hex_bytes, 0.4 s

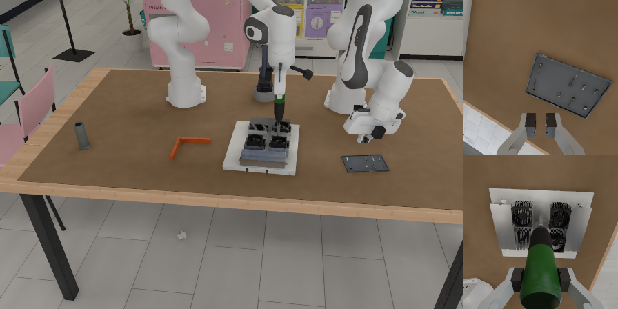R 148 693 1329, 0 100 0, -14 0 -99, 37. L 433 830 1218, -28 96 4, 91 25 32, 11. Camera 939, -2 59 81, 100 3 0

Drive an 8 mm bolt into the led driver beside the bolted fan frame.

800800800800800800FFF794A568E35AA715A1CDE2
